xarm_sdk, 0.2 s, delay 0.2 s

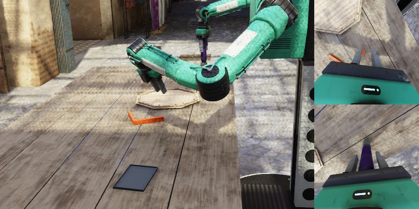R 383 -532 171, 0 0 -100, -35 -94 0, 56. L 525 217 142, -32 -38 -87, -77 63 0, 30. Base. Camera 268 1773 589, 17 -94 -31, -99 -16 -5
right.set_servo_cartesian([383.0, -531.8, 170.6, -179.9, 0.0, -20.4])
right.set_gripper_position(429)
left.set_servo_cartesian([525.0, 216.6, 142.4, 179.9, -29.8, -129.3])
left.set_gripper_position(232)
base.move(0.0, 0.0, 0.0)

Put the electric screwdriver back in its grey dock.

right.set_servo_cartesian([383.2, -532.2, 176.1, -180.0, -0.1, -20.4])
right.set_gripper_position(436)
left.set_servo_cartesian([525.1, 216.5, 142.4, 179.9, -29.8, -129.3])
